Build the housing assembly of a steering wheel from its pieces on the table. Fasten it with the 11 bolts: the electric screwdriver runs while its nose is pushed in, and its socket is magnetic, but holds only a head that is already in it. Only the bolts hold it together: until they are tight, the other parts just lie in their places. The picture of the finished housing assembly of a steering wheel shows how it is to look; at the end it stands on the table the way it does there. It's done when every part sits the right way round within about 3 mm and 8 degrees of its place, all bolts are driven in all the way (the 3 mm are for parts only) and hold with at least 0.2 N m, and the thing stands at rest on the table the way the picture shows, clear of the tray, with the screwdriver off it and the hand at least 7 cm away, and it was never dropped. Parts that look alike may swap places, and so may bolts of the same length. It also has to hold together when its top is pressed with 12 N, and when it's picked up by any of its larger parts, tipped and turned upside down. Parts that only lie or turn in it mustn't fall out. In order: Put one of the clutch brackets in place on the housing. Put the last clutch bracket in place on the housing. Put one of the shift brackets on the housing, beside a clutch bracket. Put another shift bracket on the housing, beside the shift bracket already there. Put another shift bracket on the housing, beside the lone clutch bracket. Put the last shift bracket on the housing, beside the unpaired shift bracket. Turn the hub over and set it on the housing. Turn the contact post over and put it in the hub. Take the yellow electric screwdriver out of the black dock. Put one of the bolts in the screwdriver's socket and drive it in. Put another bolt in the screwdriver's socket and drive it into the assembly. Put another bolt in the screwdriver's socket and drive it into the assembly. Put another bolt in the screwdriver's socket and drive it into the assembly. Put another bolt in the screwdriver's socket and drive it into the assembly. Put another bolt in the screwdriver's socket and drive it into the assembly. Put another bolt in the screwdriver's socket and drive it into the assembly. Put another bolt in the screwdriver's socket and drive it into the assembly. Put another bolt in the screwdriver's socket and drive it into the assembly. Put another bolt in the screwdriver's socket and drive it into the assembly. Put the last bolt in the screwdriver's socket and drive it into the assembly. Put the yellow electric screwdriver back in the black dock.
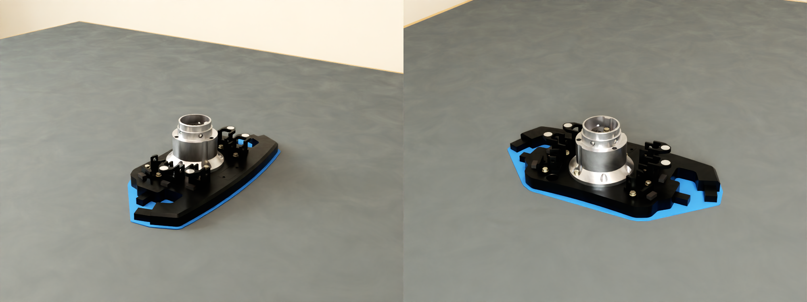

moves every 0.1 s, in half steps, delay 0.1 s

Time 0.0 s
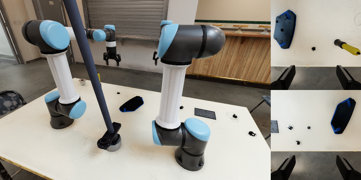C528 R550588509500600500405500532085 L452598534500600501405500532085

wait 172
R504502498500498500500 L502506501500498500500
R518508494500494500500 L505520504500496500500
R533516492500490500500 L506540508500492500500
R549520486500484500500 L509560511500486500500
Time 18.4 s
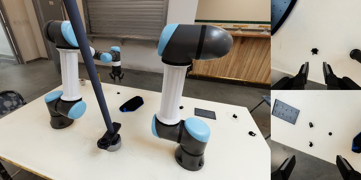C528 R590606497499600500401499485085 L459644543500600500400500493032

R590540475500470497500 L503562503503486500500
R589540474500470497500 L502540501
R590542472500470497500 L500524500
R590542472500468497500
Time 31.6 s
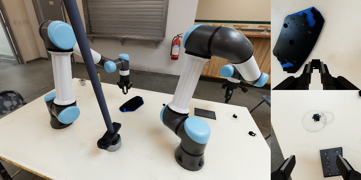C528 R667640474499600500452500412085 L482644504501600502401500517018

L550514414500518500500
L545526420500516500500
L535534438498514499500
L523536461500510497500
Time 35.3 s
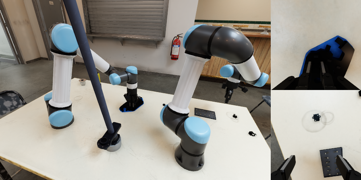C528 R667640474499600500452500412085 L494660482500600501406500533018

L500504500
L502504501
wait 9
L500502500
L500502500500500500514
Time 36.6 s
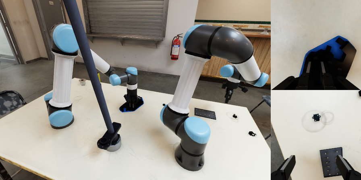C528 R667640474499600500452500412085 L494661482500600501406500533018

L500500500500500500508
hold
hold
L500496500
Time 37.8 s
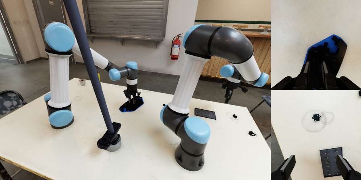C528 R667640474499600500452500412085 L494651482501600501406500533026

L500500500
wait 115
R505502497500498500500 L492500501
R516508490501496498500 L478498504500502500500
R531512482501494498500 L458496509500504500500
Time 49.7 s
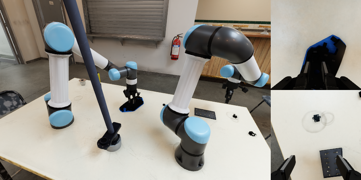C528 R668641473500600500453500412085 L492651483501600501406500534026

R545516475500490500500 L437494515500506500500
R557520467498486499460 L421494521500506500500
R565528461498484499460 L407494525500506500500
R557536465500486500460 L400494527499508502500
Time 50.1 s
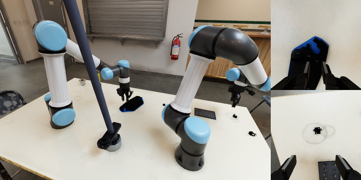C528 R680646466500600500462500407053 L475649487502600501407501538026

R538540477501488498478 L397492527500508503500
R519536490500492497500 L394490528500508503500
R507526495 L393490526500508503500
R500514500 L393492529500508503500
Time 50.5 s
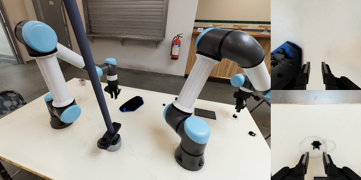C528 R686653463500600500468500405032 L452648493502600500410501544026

R499506502 L396496529500508503500
L396496529500508503500
L396492526500508503500
L397492527500508503500
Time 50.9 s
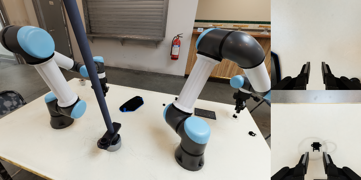C528 R686654463501600500468500405032 L432647498502600500413501549026

L394492528502508504500
L394492528502508504500
L397490527500508503500
L397490527500508503500
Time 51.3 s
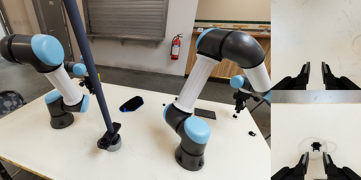C528 R686654463501600500468500405032 L406645505501600501416501555026

L396490526500508503500
L396488526499508504500
L394490528499508504500
L394492528499508502500
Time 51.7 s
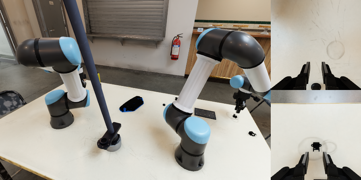C528 R686654463501600500468500405032 L386643510501600501419500559026

L396492526499508502500
L391492528500508503500
L394494528500508503500
L394492528500508503500
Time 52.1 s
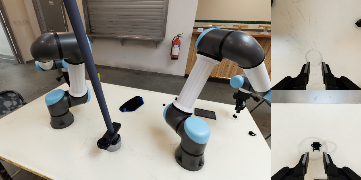C528 R686654463501600500468500405032 L360641516501600500424500565026

L393490529500508503500
L406492527500508503500
L424496521500506503500
L449496514500504503500
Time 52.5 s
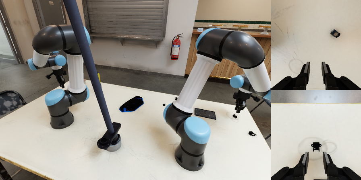C528 R686654463501600500468500405032 L340640522500600500428500569026

L465498510
L479498506502502501500
hold
hold
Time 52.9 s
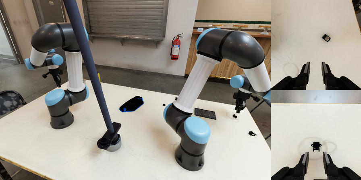C528 R686654463501600500468500405032 L335639523500600501429500570026

hold
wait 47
R500502500
R501508498
R503518497
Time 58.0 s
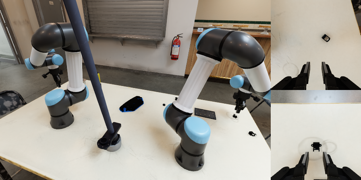C528 R686654463501600500468500405032 L335639523500600501429499570026

R503532497500500503500
R501538498
R500532500
R500522500
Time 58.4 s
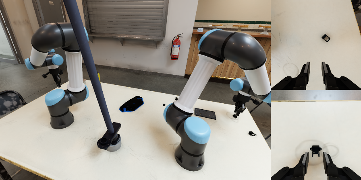C528 R686661462499600500468500405032 L335639523500600501429499570026

R502514501
R500508500
R500504500
R500504500
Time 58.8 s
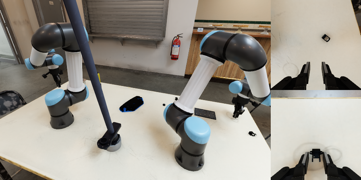C528 R686664462500600500468500405032 L335639523500600501429499570026

hold
hold
R500498500500500500468
hold
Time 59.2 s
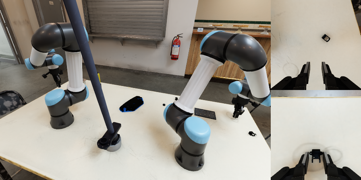C528 R686664462500600500468500405030 L335639523500600501429499570026

hold
hold
hold
hold
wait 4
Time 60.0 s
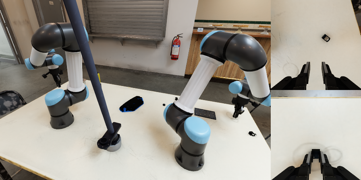C528 R686664462500600500468500405018 L335639523500600501429499570026

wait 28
R500488500
R500472500
R487458502500498500500
R471452506500494500500
R443454514500490500500
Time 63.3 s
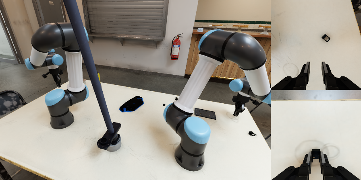C528 R685659463500600500468500405018 L335639523500600501429499570026

R418468519500488500500
R404474523500486500500
R403476524499484502500
R400480524499484502500
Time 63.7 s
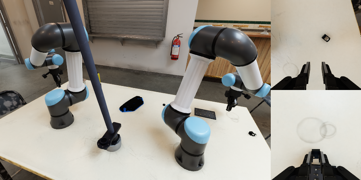C528 R666650467501600500478501402018 L335639523500600501429499570026

R397486525499484502500
R394488525502484501500
R397490525502486501500
R401490523500484503500
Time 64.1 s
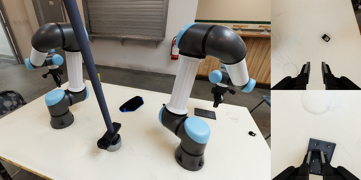C528 R643647472501600501490501400018 L335639523500600501429499570026

R404492520499484502500
R401490523500484503500
R400490524502484501500
R400490524502484501500
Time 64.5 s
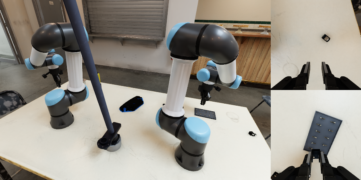C528 R622645477500600500502500400018 L335639523500600501429499570026

R398492526500486500500
R401496526499486502500
R398498523500484503500
R395498523500484503500
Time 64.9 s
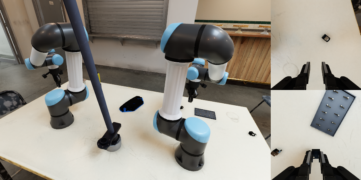C528 R602644482501600500512500401018 L335639523499600501429499570026

R396498526502484501500
R397500527502484501500
R401500526500484503500
R400500527500484503500
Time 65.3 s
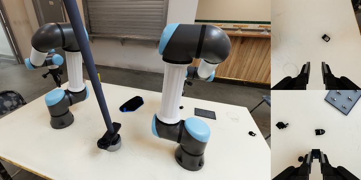C528 R577643488501600500526500403018 L335639523499600501429499570026

R399500529502484501500
R397502527502484501500
R398504523502486501500
R398506523500486503500
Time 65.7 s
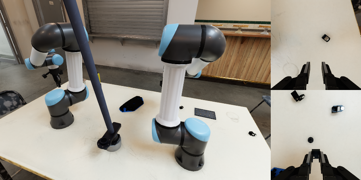C528 R554644493501600500537500407018 L335639523499600501429499570026

R396506526500484503500
R396508526502484501500
R396512526502484501500
R400516527500484503500
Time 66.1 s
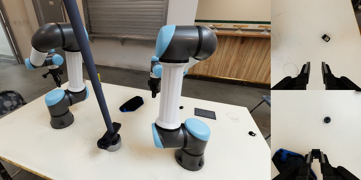C528 R531645498501600500548500412018 L335639523499600501429499570026

R406518527500486503500
R421524521502488501500
R446528514502490501500
R474526509
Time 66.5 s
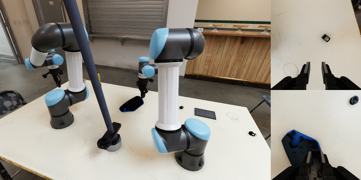C528 R513650503501600500556499417018 L335639523499600501429499570026

R493524505
R500514503
hold
hold
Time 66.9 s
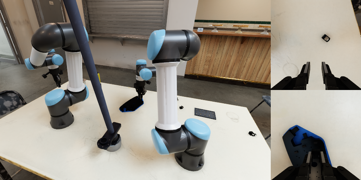C528 R510654504500600500558500418018 L335639523500600501429499570026

hold
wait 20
R500508500
R500518500501498498500
R500526500
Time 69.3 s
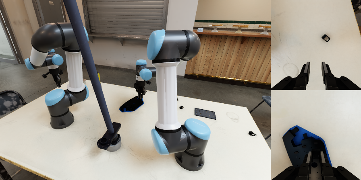C528 R510655504500600500558500418018 L335639523500600501429499570026

R500526503503500500500
R500522500
R500514500
R500508500
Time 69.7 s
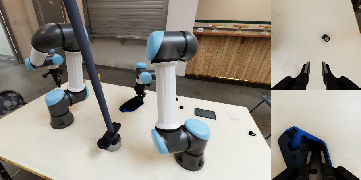C528 R510660504501600501558501418018 L335639523500600501429499570026

R500506500
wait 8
R500504500
R499502502
hold
hold
R497502500
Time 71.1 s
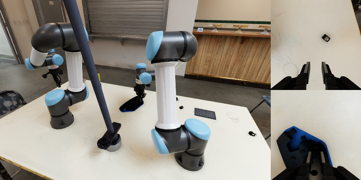C528 R510660504501600501558501418018 L335639523500600501429499570026

hold
R496502499
hold
R497502497
hold
R500502497
hold
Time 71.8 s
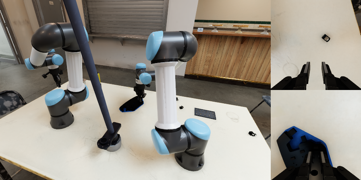C528 R510660504501600502558501418018 L335639523500600501429499570026

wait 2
R500500500
hold
R499502502
hold
